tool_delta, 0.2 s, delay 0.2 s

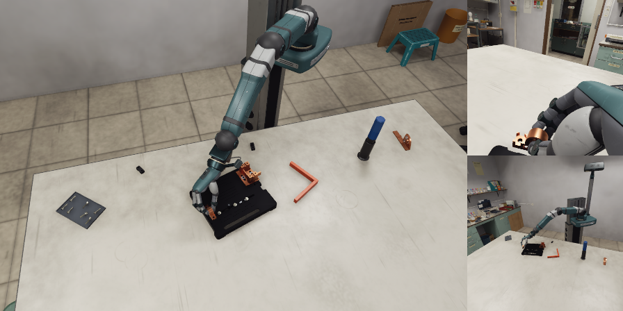R -77 966 581, 18 81 -56, -90 -9 -43, 8, tips 15 36 124, 24 59 124, 7 59 125. Base. Camera 1047, 0 76 65, 100 0 0

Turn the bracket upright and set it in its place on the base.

R486503511499500501492t500509497i499496499m499494497 B500500500
